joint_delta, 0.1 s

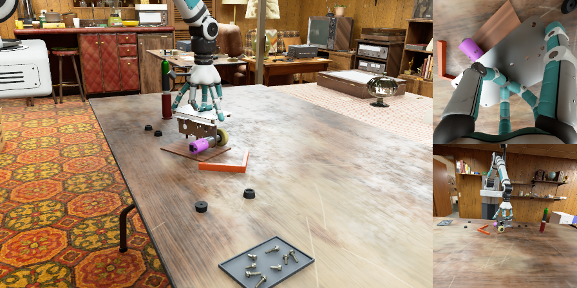R joints -22 49 91 1 40 -6, 597 218 122, -1 1 -100, 89 46 -1, 6, tips 0 -10 132, 97 -31 141, 7 10 133, -7 9 133, -98 -31 141. Torso joints 755. Base. Camera 167 -860 437, 38 86 -35, 92 -40 0

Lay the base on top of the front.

R502496526500480497494t500509493i494502504m494491491r512493488l498499499 B500500500
